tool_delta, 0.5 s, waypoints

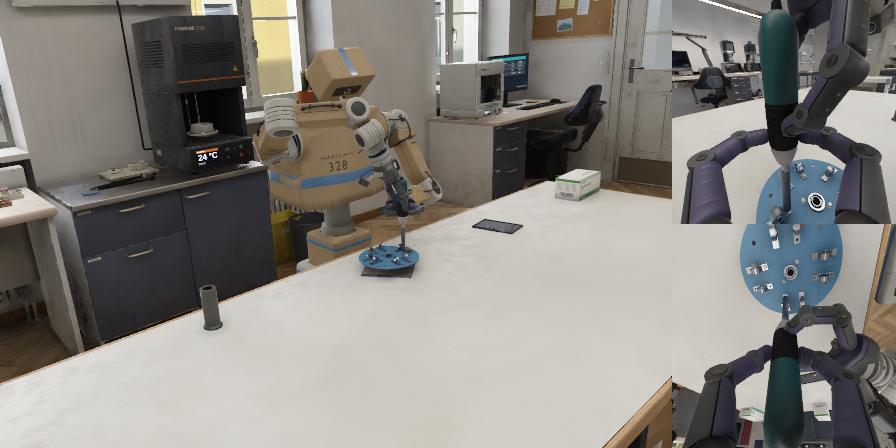R 163 451 1539, 37 92 13, -33 0 94, 24, tips 0 -19 145, 0 21 145. L 163 478 1530, -5 0 -100, -100 0 5, 28, tips 0 22 130, 0 -22 131. Base. Camera 643, -2 31 95, 100 7 0

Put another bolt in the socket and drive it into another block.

R500500500499500500485t500527487i500459476 L500500500500500500482t500483491i500528484 B500501500
